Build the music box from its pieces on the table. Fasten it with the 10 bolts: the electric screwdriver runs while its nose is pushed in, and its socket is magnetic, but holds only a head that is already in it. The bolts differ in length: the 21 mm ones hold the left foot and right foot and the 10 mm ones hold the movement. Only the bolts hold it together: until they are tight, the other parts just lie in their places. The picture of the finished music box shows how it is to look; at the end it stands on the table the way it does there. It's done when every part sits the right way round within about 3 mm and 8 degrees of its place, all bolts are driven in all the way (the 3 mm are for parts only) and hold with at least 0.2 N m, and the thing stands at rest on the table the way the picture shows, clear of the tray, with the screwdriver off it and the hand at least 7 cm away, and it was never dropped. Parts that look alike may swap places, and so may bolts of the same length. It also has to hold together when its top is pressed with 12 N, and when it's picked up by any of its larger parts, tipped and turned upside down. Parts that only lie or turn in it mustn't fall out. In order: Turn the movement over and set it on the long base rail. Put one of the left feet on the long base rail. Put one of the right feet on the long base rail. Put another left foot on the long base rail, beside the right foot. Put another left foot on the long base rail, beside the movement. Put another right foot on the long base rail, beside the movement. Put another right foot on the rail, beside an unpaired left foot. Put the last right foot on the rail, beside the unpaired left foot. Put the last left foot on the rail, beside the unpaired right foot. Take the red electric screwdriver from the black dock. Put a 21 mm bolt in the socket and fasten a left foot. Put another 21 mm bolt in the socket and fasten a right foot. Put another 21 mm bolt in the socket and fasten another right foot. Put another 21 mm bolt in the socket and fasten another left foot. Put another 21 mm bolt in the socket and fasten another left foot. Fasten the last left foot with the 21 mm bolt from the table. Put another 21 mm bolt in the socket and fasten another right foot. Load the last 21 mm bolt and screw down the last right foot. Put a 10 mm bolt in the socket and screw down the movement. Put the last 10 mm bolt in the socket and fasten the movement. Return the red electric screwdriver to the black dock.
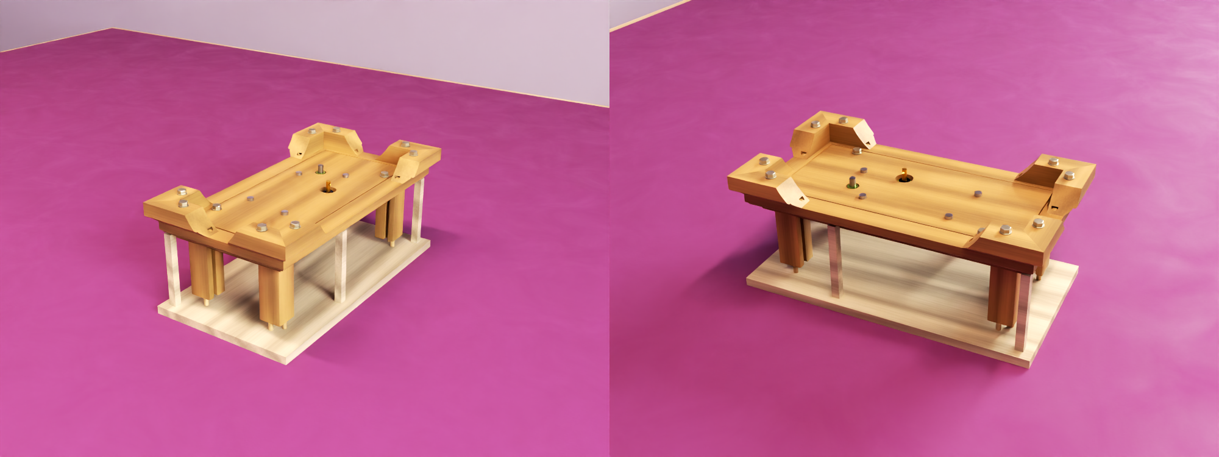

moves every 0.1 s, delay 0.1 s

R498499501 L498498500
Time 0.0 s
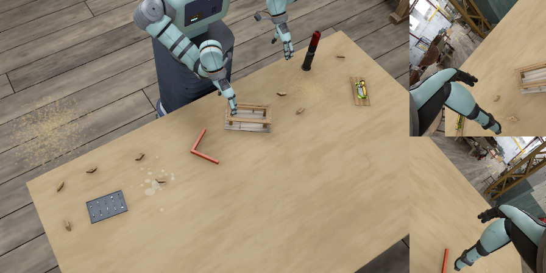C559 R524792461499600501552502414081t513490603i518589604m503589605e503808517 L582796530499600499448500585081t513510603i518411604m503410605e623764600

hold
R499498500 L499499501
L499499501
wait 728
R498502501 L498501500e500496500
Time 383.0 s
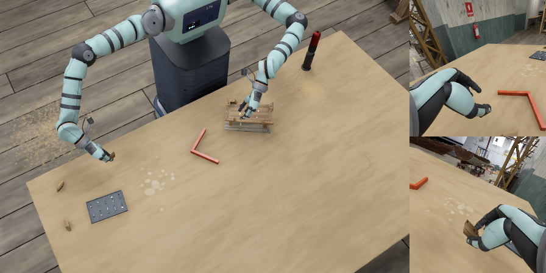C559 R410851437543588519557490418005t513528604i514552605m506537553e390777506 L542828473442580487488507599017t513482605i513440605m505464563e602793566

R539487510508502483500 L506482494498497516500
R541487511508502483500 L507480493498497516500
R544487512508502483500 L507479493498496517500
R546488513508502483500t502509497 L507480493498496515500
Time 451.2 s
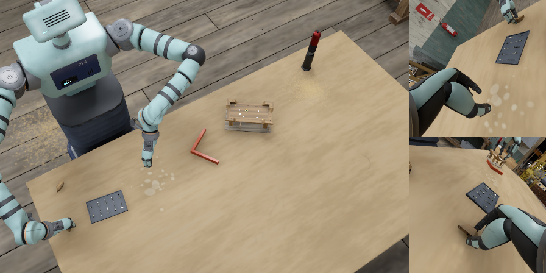C559 R371871370492599515591501542005t512526605i513551606m505536563e319791403 L450844427501600499509501600015t513480604i512441606m506464562e494783510

Rt501511497
Ri501491497m500500497
Rt501511497i501490497m500500497
hold
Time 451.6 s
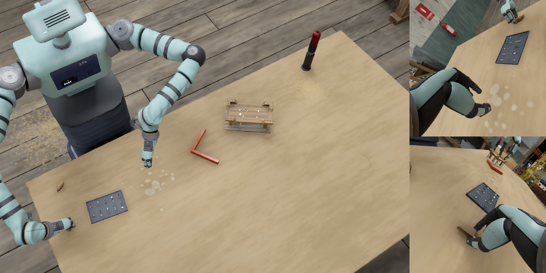C559 R371871370492599515591501542003t512527604i514549605m506536560e319791403 L450844427501600499509501600015t513480604i512441606m506464562e494783510

Rm500500497
hold
Rm500500497
hold
Rm500500498
Rm500501498
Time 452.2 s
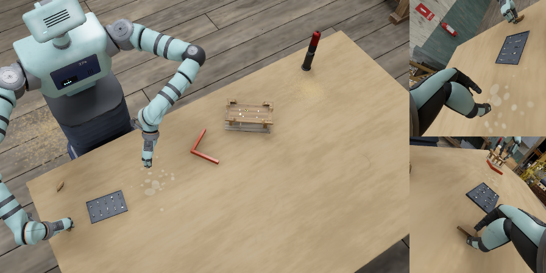C559 R371871370492599515591501542003t512527604i513549606m506537554e319791403 L450844427501600499509501600015t513480604i512441606m506464562e494783510

R499497502 L500498501500499501500
R499489502 L504496500500496504500
R500480502 L507494498500493507500t500501500i500499500
R504474503499502496500 L509493498500490509500
R508471506497505491500t502510497 L510492497500488511500
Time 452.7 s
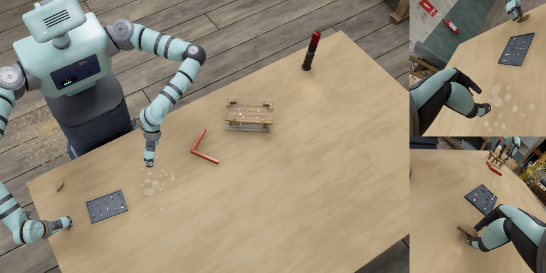C559 R371867370492599515591501542004t512527604i513549606m506538553e317788402 L452843426495600499503501600015t513480604i512441606m506464562e494783511

R516472511496507487500 L510491497500487512500
R524475515495508485500 L509492498500487512500
R531478518495508484500 L509493499501487512500
R535480519495508484500t501510497 L509493498501487512500i500499500
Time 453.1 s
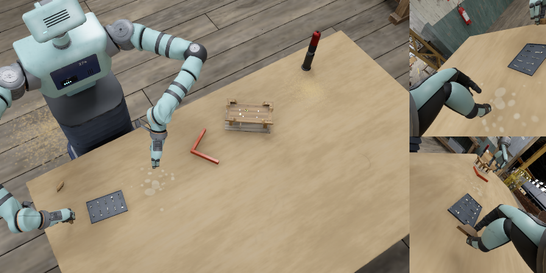C559 R379856374510599508593488534004t513527604i513549606m506538553e306781404 L456840424478597497483499599016t513481604i513441606m506464563e495785514

R538483520495508484500 L510494498500487512500
R541485522495508483500 L509494499500487512500t500501500
R543486523495508484500 L508494499500487512500
R544487523495508484500 L507495499500487512500
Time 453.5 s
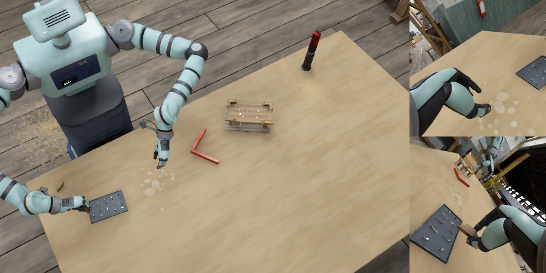C559 R396848381534594497592468524004t513527604i513549606m506538553e302783405 L459838423461592492465493593017t513481604i513440606m506463563e496787517

R544487524495508484500 L507494499500487512500
R543487524495508485500 L507494498500487512500
R543487524495507486500 L508494498500487512500
R544488525495507486500 L508493499500487512500
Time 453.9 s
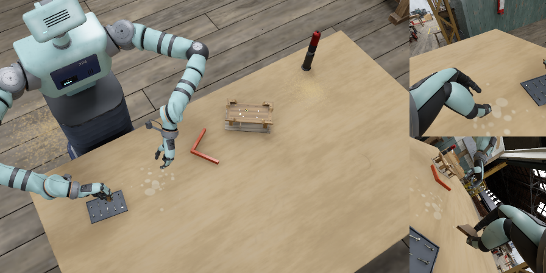C559 R416843391553584486585450517004t513527604i513549605m506538553e307792404 L462835422447583483449484585017t513482604i513440606m506463563e497789519

R545489524495507486500 L507493499501487512500
R544489523495507487500 L507494499501487512500
R544488523495507487500 L508494498500487512500
R544488523496506488500e540536514 L508494498500487512500
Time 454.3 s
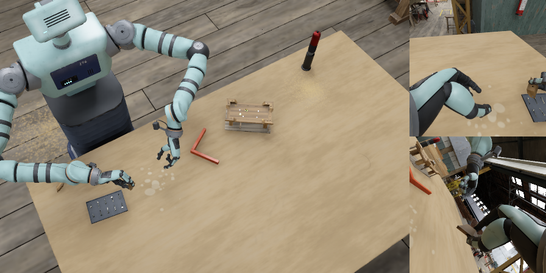C559 R437837400566571474575435513004t513527604i513549605m506538553e319806405 L465833421437572473437472573018t513482604i513440606m506463563e497791522

R543488522496506489500 L508493499500487512500
R539489521496505490500 L508492499500487512500
R531491518497504492500e532522517 L507493498500489510500
R522493513498503494500 L506493498500491508500
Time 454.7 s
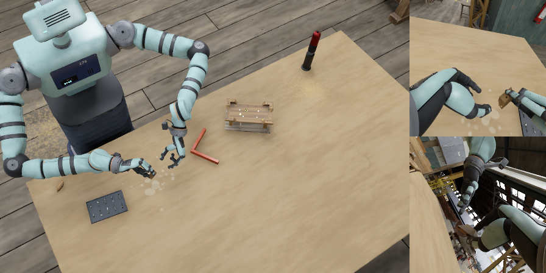C559 R456832408574558464565425511003t513527604i513549605m506538553e335819412 L469830419431560459430459559018t513482604i513440606m506463563e498792524

R511496507
hold
L498498500500500500500
hold
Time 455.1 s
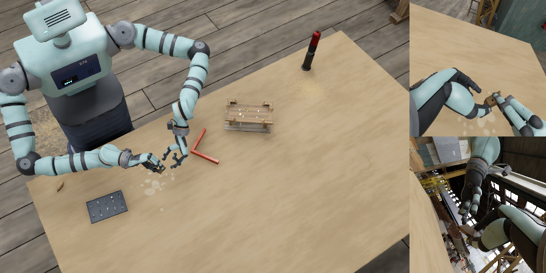C559 R462831412575553462561422511003t513527604i513549605m506538553e342823415 L471829418430555454429454553018t513482604i513440606m506463563e498793524

hold
hold
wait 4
Rt500510497
L497501500499500498500
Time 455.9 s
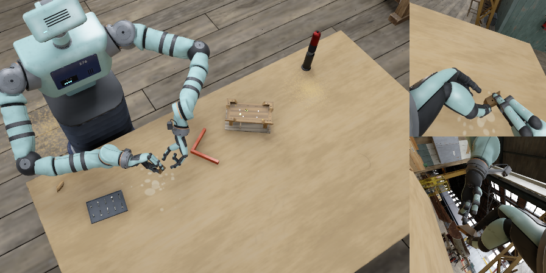C559 R462831412575553462561422511003t513527604i513549605m506538553e342823415 L470828418430554454429454553018t513482604i513440606m506463563e498793524

L494504498497500496500t500499500i500501500
Rt501510497 L491505497496499495500
L491505497497499496500
L492504497
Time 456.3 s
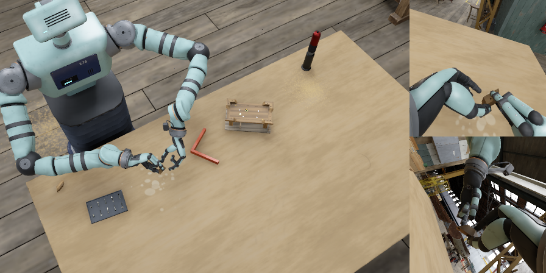C559 R462831412575553462561422511003t512527604i513549605m506538553e342823415 L468831417433556451426460554017t513481604i513440606m506463563e497794524

L492503496
L494502497
hold
hold
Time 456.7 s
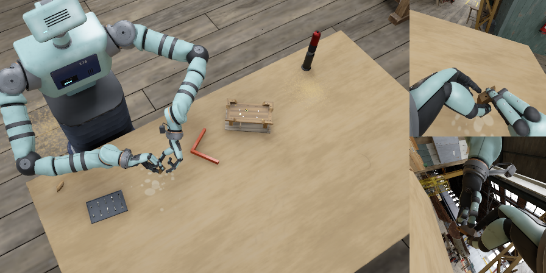C559 R462831412575553462561422511003t512527604i513549605m506538553e342823415 L466833415434557451426461555016t513481604i513440606m506463563e497796522

Lt500499500i500503500
Lt500493500i500506500
Lt500489500i500507500
Lt500493500i500507499
Rt502510497 Lt500496500i501506500
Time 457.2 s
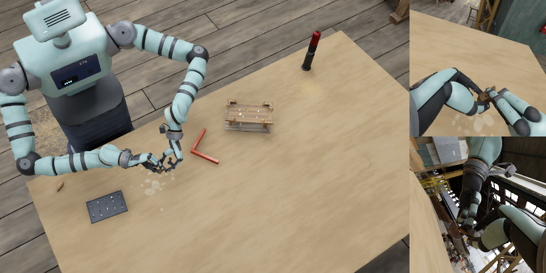C559 R462831412575553462561422511003t512527604i513549605m506538553e342823415 L466833415434557451426461555007t513474605i513446606m506463563e497796522

Li501505499
Lt501494498i501508498m500500498
Lt501489496i501511496m500500497
hold
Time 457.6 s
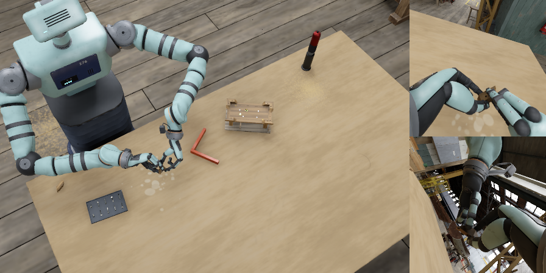C559 R462831412575553462561422511003t513527604i513549605m506538553e342823415 L466833416434557451426461555005t513474605i513449606m506463562e497796522

Lt501487496i502512496m500500497
hold
Lt501488497m500500497
hold
Lm500500497
hold
Lm500500498
